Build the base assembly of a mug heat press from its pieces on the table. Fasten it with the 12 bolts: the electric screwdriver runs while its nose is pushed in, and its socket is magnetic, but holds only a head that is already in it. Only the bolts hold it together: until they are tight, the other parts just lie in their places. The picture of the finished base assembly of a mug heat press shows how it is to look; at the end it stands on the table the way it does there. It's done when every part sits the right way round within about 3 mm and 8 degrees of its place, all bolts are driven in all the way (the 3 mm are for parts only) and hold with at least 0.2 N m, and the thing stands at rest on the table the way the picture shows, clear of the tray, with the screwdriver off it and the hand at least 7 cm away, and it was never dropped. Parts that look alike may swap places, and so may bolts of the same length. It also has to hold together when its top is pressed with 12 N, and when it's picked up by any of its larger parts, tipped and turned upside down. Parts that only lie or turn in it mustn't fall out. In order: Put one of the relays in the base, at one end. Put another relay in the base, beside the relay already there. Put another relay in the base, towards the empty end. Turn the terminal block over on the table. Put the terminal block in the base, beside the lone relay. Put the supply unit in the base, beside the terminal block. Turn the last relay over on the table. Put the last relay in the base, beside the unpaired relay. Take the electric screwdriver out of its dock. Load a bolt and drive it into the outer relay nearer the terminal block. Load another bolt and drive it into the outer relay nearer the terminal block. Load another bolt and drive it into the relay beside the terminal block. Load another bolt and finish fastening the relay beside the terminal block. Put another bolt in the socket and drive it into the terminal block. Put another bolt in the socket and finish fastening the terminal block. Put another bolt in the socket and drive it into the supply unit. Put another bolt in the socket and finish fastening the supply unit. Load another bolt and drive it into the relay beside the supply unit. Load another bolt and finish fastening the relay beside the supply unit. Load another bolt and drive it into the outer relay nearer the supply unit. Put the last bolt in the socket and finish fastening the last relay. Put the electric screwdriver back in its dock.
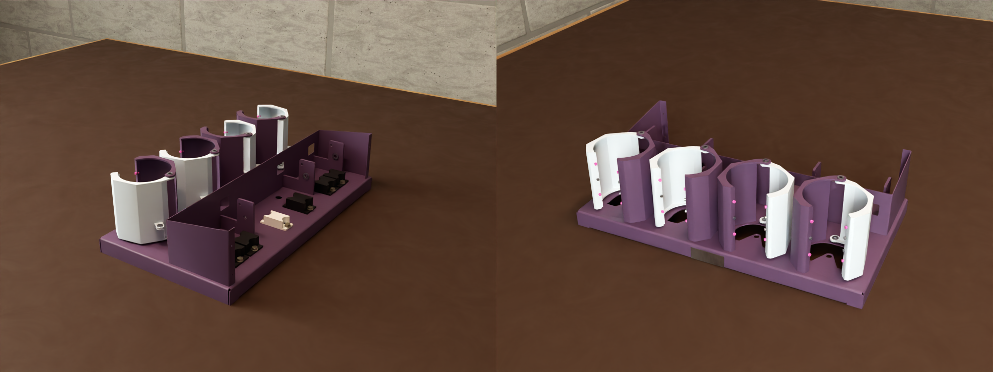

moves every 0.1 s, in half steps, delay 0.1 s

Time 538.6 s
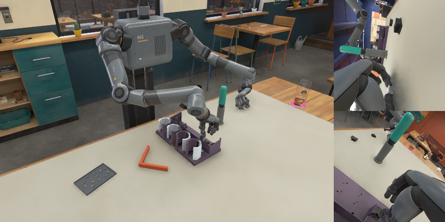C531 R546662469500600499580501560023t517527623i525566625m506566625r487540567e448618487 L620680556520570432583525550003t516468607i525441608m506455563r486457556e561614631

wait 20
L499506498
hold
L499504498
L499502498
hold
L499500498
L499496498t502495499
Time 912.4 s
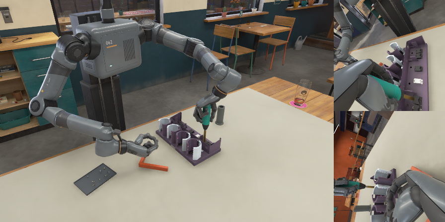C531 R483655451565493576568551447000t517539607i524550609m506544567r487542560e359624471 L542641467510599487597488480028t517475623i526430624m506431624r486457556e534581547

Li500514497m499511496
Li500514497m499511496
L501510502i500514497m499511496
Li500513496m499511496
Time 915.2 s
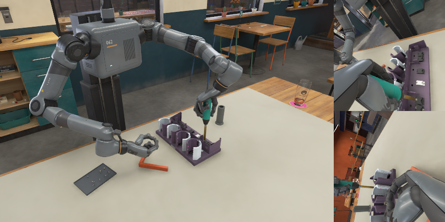C531 R484656451565493576567552447000t517539607i524550609m506544567r487542560e359624471 L543633467509599488597488480028t517475623i526429625m506431624r486457556e536578548

L498498501i500514496m499511496
Li500514496m499511496
Li500514496m499511496
Li500514497m499511496
Li500514497m499511496
Li500514497m499511496
Li500514496m499511496
Li500514496m499511496
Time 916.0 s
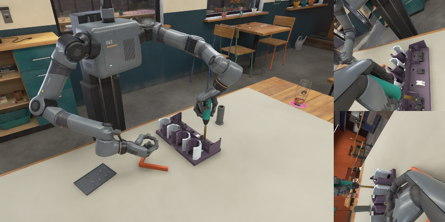C531 R484656451565493576567552447000t517539607i524550609m506544567r487542560e359623471 L542633467509599488597488480028t517475623i526429624m506431624r486457556e535578548

Li500514496m499511496
Li500514496m499511496
Li500514496m499511496
Li500514497m499511496
Li500514497m499511496
Li500514497m499511496
Li500514496m499511496
Li500514496m499511496
Li500514496m499511496
Li500514496m499511496
Li500514496m499511496
Li500514497m499511496
Li500514497m499511496
Li500514497m499511496
Li500514496m499511496
Li500514496m499511496
Li500514496m499511496
Li500514496m499511496
Li500514496m499511496
Li500514497m499511496
Li500514497m499511496
Li500514497m499511496
Li500514496m499511496
Li500514496m499511496
Rt500503499 Li500514496m499511496
Li500514496m499511496
Li500514497m499511497
Li500514497m499511497
Rt501502499 Li500514497m499511496
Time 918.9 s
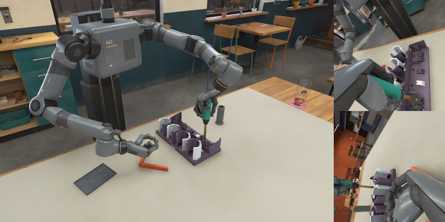C531 R484656451565493576567552447000t517539607i524550609m506544567r487542560e359623471 L542633467509599488597488480028t517475623i526429625m506431624r486457556e535578548

Li500514496m499511496
Li500514496m499511496
Li500514496m499511496
Li500514497m499511496
Li500514497m499511496
Li500514497m499511496
Li500514496m499511496
Li500514496m499511496
Li500514496m499511496
Li500514497m499511496
Li500514497m499511496
Li500514497m499511496
Li500514496m499511496
Li500514496m499511496
Li500514496m499511496
Li500513496m499511496
Li500513497m499511496
Li500514497m499511496
Li500514497m499511496
Li500514496m499511496
Li500514496m499511496
L498490501i500514496m499511496
Rt502502499 L496478501500502500500i500514497m499511496
L489460500i500514497m499511496
L480440496500504500500i500514497m499511496
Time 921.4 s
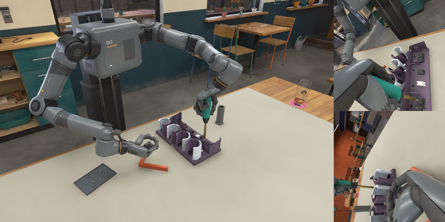C531 R484656451565493576567552447000t517539607i524550609m506544567r487542560e359623471 L542631467509599488597488480028t517475623i526429625m506431624r486457556e536577548

L466424495500506500500i500514496m499511496
L451416494500506500500i500514496m499511496e506466500
L434420493501506502500i500514496m499511496
L421428492503508501500i500513497m499511496
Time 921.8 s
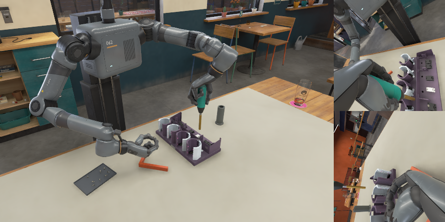C531 R484656451565493576567552447000t517539607i524550609m506544567r487542560e359624470 L531613465509599487596488475028t517475623i526430624m506431624r486457556e537570548

R501498504 L411440489500508500500i500513497m499511496
R505500509 L403456489500508500500i500513497m499511496
R512500517 L399474489501508502500i500514496m499511496e490490478
R522500526e508498499 L400490486501506502500i500514496m499511496
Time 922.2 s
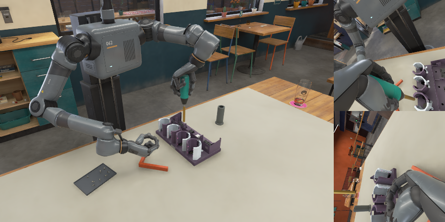C531 R485655452565493576567552447000t517539607i524550609m506544567r487542560e359624470 L513604463508599487595488470028t517475623i526429625m506431624r486457556e536568545

R529498534 L409506487500506500500i500514497m499511496
R532498538 L423520491500506500500i500513497m499511496
R526500533 L443526494501504502500i500513497m499511496
R518500521 L467522497501504502500i500514496m499511496
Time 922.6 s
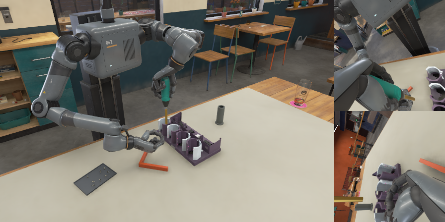C531 R491655459564493576568552447000t517539607i524550609m506544567r487542560e361625470 L495606461508599487593488466028t517475623i526429625m506431624r486457556e533568540

R508500512 L483514500i500514496m499511496
R504500505 Li500514496m499511496
L498498501i500513497m499511496
Lt503473491i500513497m499511496
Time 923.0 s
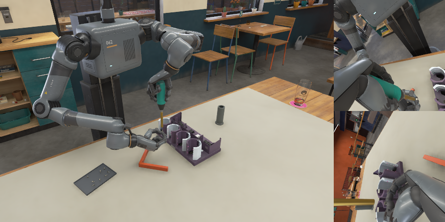C531 R493655461565493576567552447000t517539607i524550609m506544567r487542560e362626470 L492609460507599488593489464028t517475623i526430624m506431624r486457556e532570538

Li500513497m499511496
Li500514497m499511496
Li500514497m499511496
Li500514496m499511496
Li500514496m499511496
Li500514496m499511496
Li500513497m499511496
Li500513497m499511496
Li500513497m499511496
Li500514497m499511496
Li500514496m499511496
Li500514496m499511496
Li500514496m499511496
Li500513497m499511496
Li500513497m499511496
Li500513497m499511496
Li500514497m499511496
Li500514497m499511496
Li500514496m499511496
Li500514496m499511496
Li500514496m499511496
Li500513497m499511496
Li500513497m499511496
Li500513497m499511496
Li500514497m499511496
Li500514496m499511496
Li500514496m499511496
Li500514496m499511496
Li500513497m499511496
Li500513497m499511496
Li500513497m499511496
Li500514497m499511496
Li500514497m499511496
Li500514496m499511496
Li500514496m499511496
Li500514496m499511496
Li501513497m499511496
Li501513497m499511496
Li500513497m499511496
Li500513497m499511496
Li500514497m499511496
Li500514496m499511496
Li500514496m499511496
Li500514496m499511496
Li501513497m499511496
Li500513497m499511496
Li500513497m499511496
Li500514497m499511496
Li500514497m499511496
Li500514496m499511496
Li500514496m499511496
L499500503i500514496m499511496
L499504503500502500500i501513497m499511496
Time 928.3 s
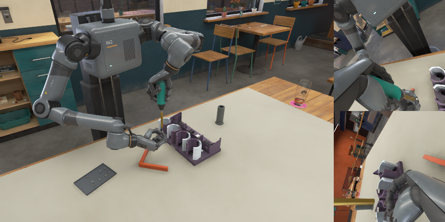C531 R493656461565493576567552447000t517539607i524550609m506544567r487542560e362626470 L492609460507599487593489464028t517475623i526430624m506431624r486457556e532570538

L499510504500504500500i501513497m499511496
L499516504500504500500i500513497m499511496
L499520504500504500500i500513497m499511496
L499518504i500514497m499511496
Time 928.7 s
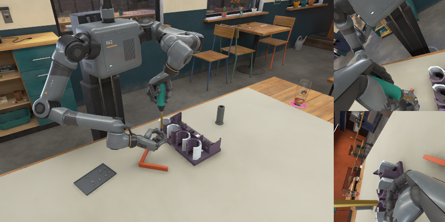C531 R493656461565493576567552447000t517539607i524550609m506544567r487542560e362626470 L492612461507599487592489462028t517475623i526430625m506431624r486457556e532571538

R500498500 L501512502500502500500i500514496m499511496
L500504500i500514496m499511496
L498500501i500514496m499511496
L500500500i501513497m499511496
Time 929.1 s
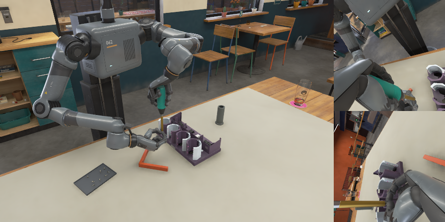C531 R493655461565493576567552447000t517539607i524550609m506544567r487542560e362625470 L492615461506599487591489461028t517475623i526430624m506431624r486457556e532573539

Li500513497m499511496
L501500504500494500500i500513497m499511496
L499498504500490500500i500513497m499511496
L496498501500490500500i500513497m499511496
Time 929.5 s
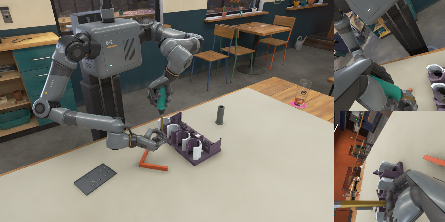C531 R493655461565493576567552447000t517539607i524550609m506544567r487542560e362626470 L492616461507599487592489463028t517475623i526430625m506431624r486457556e532573540

L496498499i500513497m499511496
L499498498500504500500i500513497m499511496
R498500501 L502498499500510500500i501513497m499511496
L501498504500514500500i500514497m499511496
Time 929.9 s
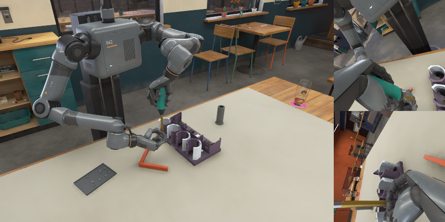C531 R493655461565493576567552447000t517539607i524550609m506544567r487542560e362626470 L492616461507599487593489465028t517475623i526430625m506431624r486457556e532573539

L499498504500514500500i500514496m499511495
L496498501500512500500i500514496m499511495
L497498497500508500500i500513496m499511496
R500500500 L499498498500500500500i501513497m499511496
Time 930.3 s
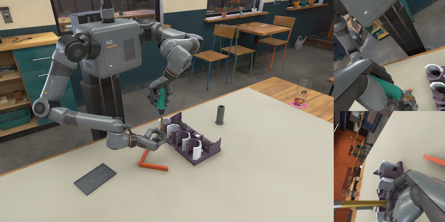C531 R493655462565493576567552447000t517539607i524550609m506544567r487542560e362625470 L492616461506599487589489456028t517475623i526430624m506431624r486457556e531573538

L502498499500494500500i500513497m499511496
L503500501500490500500i500513497m499511496
L499500503500490500500i500514497m499511496
Li500514496m499511496
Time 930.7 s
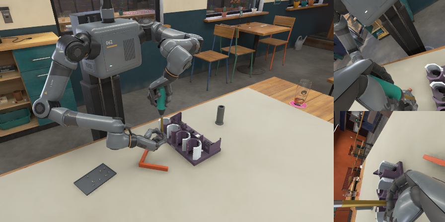C531 R493656461565493576567552447000t517539607i524550609m506544567r487542560e362626470 L492616461506599487590489459028t517475623i526429624m506431624r486457556e531573538

L499496503i500514496m499511496
L501492502i500513496m499511496
L501488502i501513497m499511496
L500486500i500513497m499511496
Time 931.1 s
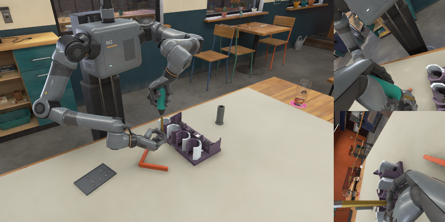C531 R493655461565493576568552447000t517539607i524550609m506544567r487542560e362626470 L492616461507599487591488461028t517475623i526430624m506431624r486457556e532573539

L498486501i500513497m499511496
Li500514497m499511496
Rt500502499 Li500514497m499511496
Li500514497m499511496
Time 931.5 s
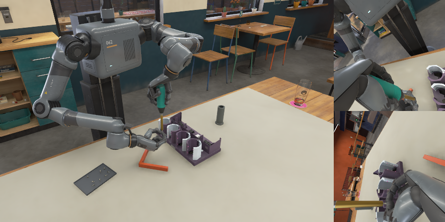C531 R493655461565493576567552447000t518539607i524549608m506544567r487542560e362626470 L492614461507599487591489461028t517475623i526429624m506431624r486457556e532573539

Li500514496m499511496
Li500514496m499511496
Li500514496m499511496
Li500513497m499511496
Li500513497m499511496
Li500513497m499511496
Li500514496m499511496
Li500514496m499511496
Li500514496m499511496
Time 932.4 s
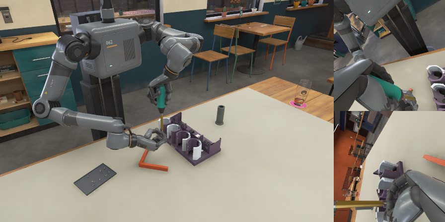C531 R493655461565493576567552447000t518540607i524549608m506544567r487542560e362626470 L492614461507599487591489461028t517475623i526429624m506431624r486457556e532573539

Li500513497m499511496
Li500513497m499511496
Li500513497m499511496
Li500514497m499511496
Li500514496m499511496
Li500514496m499511496
Li500514496m499511496
Li500513497m499511496
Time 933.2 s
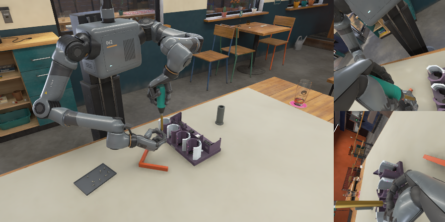C531 R493655461565493576567552447000t518540607i524549608m506544567r487542560e362626470 L492614461507599487591489461028t517475623i526430624m506431624r486457556e532573539

Li500513497m499511496
Li500513497m499511496
Li500514497m499511496
Li500514496m499511496
Li500514496m499511496
Li500514496m499511496
Li500513497m499511496
Li500513497m499511496
Li500513497m499511496
Li500514497m499511496
Li500514496m499511496
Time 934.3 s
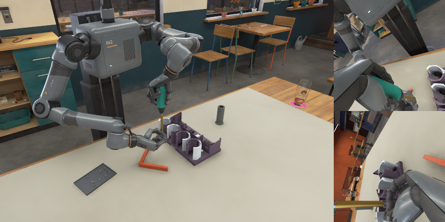C531 R493655461565493576567552447000t518540607i524549608m506544567r487542560e362626470 L492614461507599487591489461028t517475623i526429625m506431624r486457556e532573539

Li500514496m499511496
Li500514496m499511496
Li500513497m499511496
Li500513497m499511496
Li500513497m499511496
Li500514497m499511496
Li500514496m499511496
Li500514496m499511496
Li500514496m499511496
Li500513497m499511496
Li500513497m499511496
Li500513497m499511496
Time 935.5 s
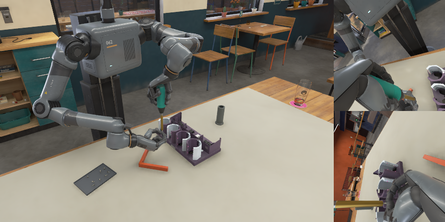C531 R493655461565493576567552447000t518540607i524549608m506544567r487542560e362626470 L492614461507599487591489461028t517475623i526430624m506431624r486457556e532573539

Li500514497m499511496
Li500514496m499511496
Li500514496m499511496
Li500514496m499511496
Li500513497m499511496
Li500513497m499511496
Li500513497m499511496
Li500514497m499511496
Li500514496m499511496
Li500514496m499511496
Li500514496m499511496
L501496502i500513497m499511496
Rt500501500i500501500m500500501r500500501 L500494500i500513497m499511496
Rt500497500i501506500m500500504r500499504 L500492500i500513497m499511496
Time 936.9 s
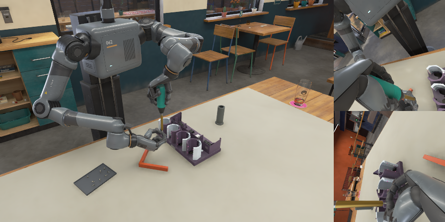C531 R493655461565493576567552447000t518540607i524549608m506544567r487542560e362626470 L492614461507599487591489461028t517475623i526430624m506431624r486457556e532573539

R497500499t500494501i501510501m500500506r500499505 L498488501i500514497m499511496
R494500496t499499501i500504501m500500506r500499505 L498486501i500514496m499511496
R486498484t500495501i501506501 L501482502i500514496m499511496
R477498472t500496500 L505476502i500514496m499511496
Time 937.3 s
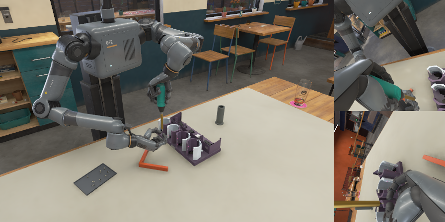C531 R492656461565493576567552447000t518536607i525557609m506544573r487541565e362625470 L492612461507599487591489461028t517475623i526429625m506431624r486457556e532572538

R467496454497494503500i500504500r500500501 L520470504500498500500i500513497m499511496
R462494439492488507500i500502500 L536468506500496500500i500513497m499511496
R464492426481480511500 L560472509500494500500i500513497m499511496e515480520
R466494421473470514500e516464431 L580476512500492500500i500514497m499511496
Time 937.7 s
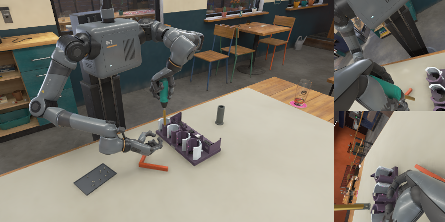C531 R485655452562497579568552449003t518532607i525560609m506544574r487540567e360623467 L496607462507599487592488462028t517475623i526429624m506431624r486457556e533570540

R469496422465462516500 L596486515500492500500i500514496m499511496
R469500422459458516500 L603502517500492500500i500514496m499511496
R461510431457458515500 L604524519500492500500i500514496m499511496
R451512439455458511500 L601530518500492500500i501513497m499511496
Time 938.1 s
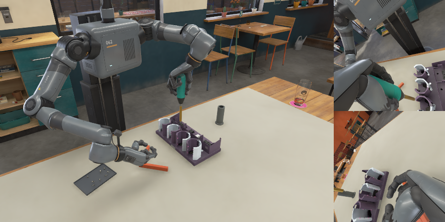C531 R477656435538524589575548455004t518532607i525561609m506544574r487540567e366615452 L516605465508599488594489468028t517475623i526430624m506431624r486457556e536566546

R438516450455456505500 L595544518500490500500i501513497m499511496
R429516461456456501500 L586556517499490498500i501513497m499511496
R426518475455458499500 L572568513501492497500i500513497m499511496
R421518487454458495500 L556576510499492498500i500513497m499511496
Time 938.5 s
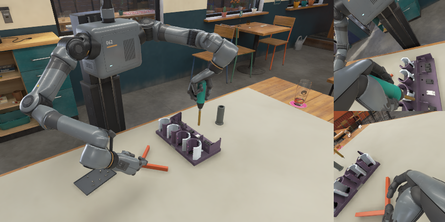C531 R463660423508555583586538466004t518532607i525561609m506544574r487540567e368608445 L537615468508599488596489474028t517475623i526430624m506431624r486457556e538570550

R418522495456456490500 L537572508500494500500i500513497m499511496
R418524501457456485500 L523560507499494498500i500514496m499511496
R420526507460456482500 L511540502499496498500i500514496m499511496
R421530511461458480500 L503520501i500513497m499511496
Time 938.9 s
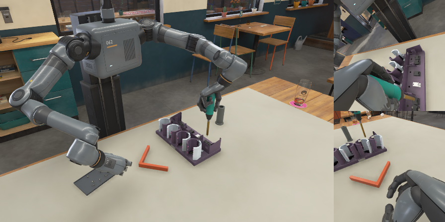C531 R445666421490580559596523485004t518532607i525561609m506544574r487540567e357603447 L547630470509599489597489479028t517475623i526430624m506431624r486457556e536576549

R428532512467462478500 L500506500i501513497m499511496
R438532511471466478500 Li501513497m499511496
R456528509480474484500 Li500513497m499511496
R475522507488482489500 Li500513497m499511496
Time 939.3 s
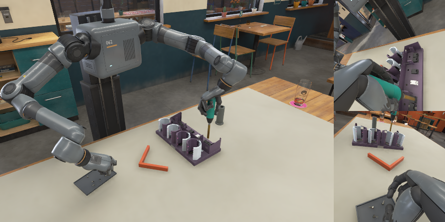C531 R430673422491594533599507510004t518532607i525561609m506544574r487540567e346600455 L547634470509599489597489480028t517475623i526430624m506431624r486457556e536578549

R489512504 Li500513497m499511496
R496504501499498498500 Li500514496m499511496
Li500514496m499511496
Li500513497m499511496
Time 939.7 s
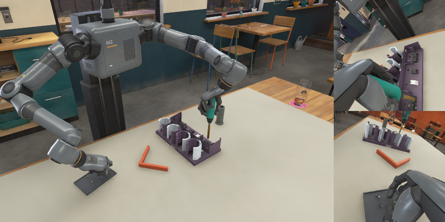C531 R427676423493596527598502517004t518532607i525561609m506544575r487540567e344601458 L548634470509599489597489480028t517475623i526430624m506431624r486457556e536578549

Li501513497m499511496
Li501513497m499511496
Li500513497m499511496
Li500513497m499511496
Li500513497m499511496
Li500513497m499511496
Li500514497m499511497
Li500514497m499511497
Li500514496m499511496
Li501513496m499511496
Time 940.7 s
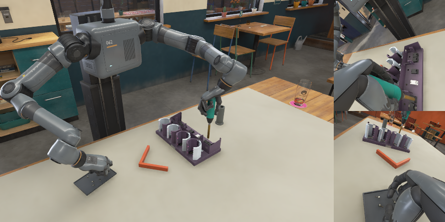C531 R427676423493596527598502517004t518532607i525561609m506544574r487540567e344601458 L548634470509599489597489480028t517475623i526430624m506431624r486457556e536578549

Li501513497m499511496
Li501513497m499511496
Li501513497m499511496
Li500514497m499511496
Li500514497m499511496
Li500513497m499511496
Li501513496m499511496
Li501513496m499511496
Li501513497m499511496
Li501513497m499511496
Li501513497m499511496
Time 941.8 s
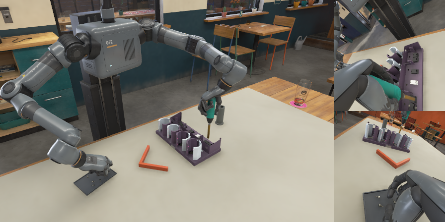C531 R427676423493596527598502517004t518532607i525561609m506544574r487540567e344601458 L548634470509599489597489480028t517475623i526429624m506431624r486457556e536578549

Li500514497m499511496
Li500514497m499511496
Li501513497m499511496
Li501513497m499511496
Li501513497m499511496
Li501513497m499511496
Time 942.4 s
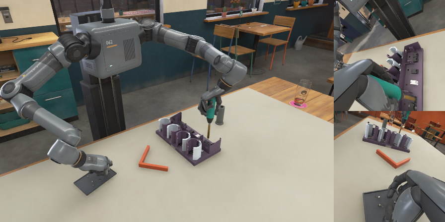C531 R427676423493596527598502517004t518532607i525561609m506544574r487540567e344601458 L548634470509599489597489480028t517475623i526430625m506431624r486457556e536578549

Li501513497m499511496
Li501513497m499511496
Li501513497m499511496
Li501513497m499511496
Li501513497m499511496
Li501513497m499511496
Li501513497m499511496
Li501513497m499511496
Li501513497m499511496
Li501513497m499511496
Li501513497m499511496
Li501513497m499511496
Li501513497m499511496
Li501513497m499511496
Li501513497m499511496
Li501513497m499511496
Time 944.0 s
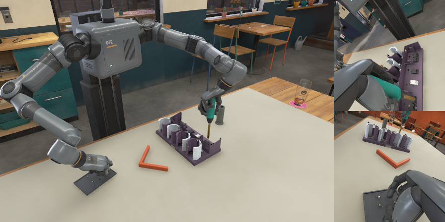C531 R427676423493596527598502517004t518532607i525561609m506544574r487540567e344601458 L548634470509599489597489480028t517475623i526430625m506431624r486457556e536578549

Li501513497m499511496
Li501513497m499511496
Li501513497m499511496
Li501513497m499511496
Li501513497m499511496
Li501513497m499511496
Li501513497m499511496
Li501513497m499511496
Li501513497m499511496
Li501513497m499511496
Li501513497m499511496
Li501513497m499511496
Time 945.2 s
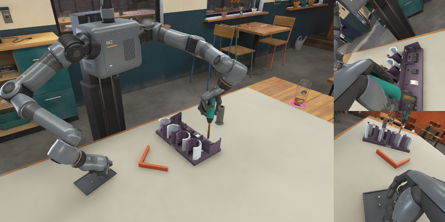C531 R427676423493596527598502517004t518532607i525561609m506544574r487540567e344601458 L548634470509599489597489480028t517475623i526430625m506431624r486457556e536578549

Li501513497m499511496
Li501513497m499511496
Li501513497m499511496
Li501513497m499511496
Li501513497m499511496
Li501513497m499511496
Li501513497m499511496
Li501513497m499511496
Li501513497m499511496
Li501513497m499511496
Li501513497m499511496
Li501513497m499511496
Li501513497m499511496
Li501513497m499511496
Li501513497m499511496
Li501513497m499511496
Li501513497m499511496
Li501513497m499511496
Li501513497m499511496
Li501513497m499511496
Li500513497m499511496
Li500513497m499511496
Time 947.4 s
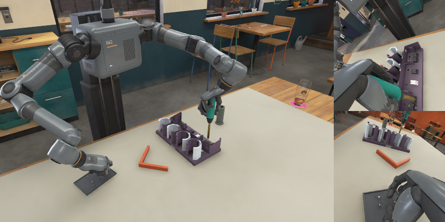C531 R427676423493596527598502517004t518532607i525561609m506544574r487540567e344601458 L548634470509599489597489480028t517475623i526430625m506431624r486457556e536578549

Li500513497m499511496
Li500513496m499511496
Li500513496m499511496
Li501513497m499511496
Li501513497m499511496
Li501513497m499511496
Li500514497m499511496
Li500514497m499511496
Li500513497m499511496
Li501513497m499511496
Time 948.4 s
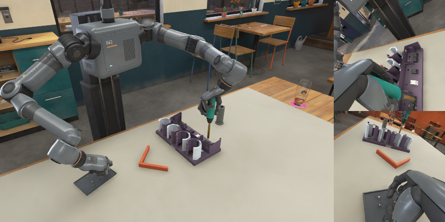C531 R427676423493596527598502517004t518532607i525561609m506544574r487540567e344601458 L548634470509599489597489480028t517475623i526430625m506431624r486457556e536578549

Li501513497m499511496
Li501513497m499511496
Li501513497m499511496
Li501513497m499511496
Li501513497m499511496
Li501513497m499511496
Li501513497m499511496
Li501513497m499511496
Li501513497m499511496
Li501513497m499511496
Li501513497m499511496
Li501513497m499511496
Li501513497m499511496
Li501513496m499511495
Li501513496m499511495
